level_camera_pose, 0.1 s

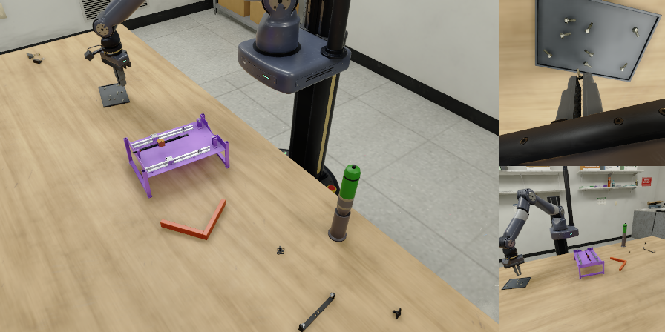R -469 789 1333, 4 100 3, -78 1 63, 6. Base. Camera 842, 1 67 74, 100 -1 0
R383697583504600503422501563006 B500500500

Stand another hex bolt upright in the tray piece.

R390693575508599506424502565000
